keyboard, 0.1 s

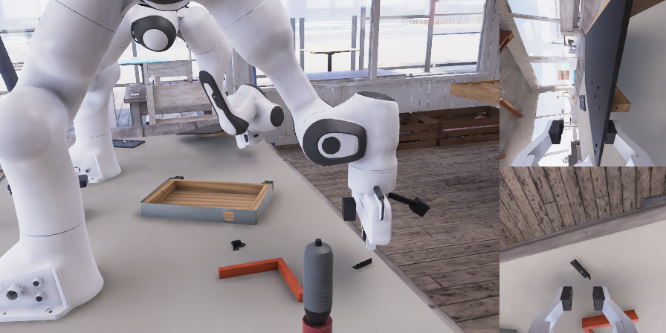R 220 423 820, 0 100 0, -6 0 -100, 24. L -86 379 1715, -59 22 77, 19 97 -13, 46. Camera 486, -1 31 95, 100 4 0

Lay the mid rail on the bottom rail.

L> r1 l1 x26
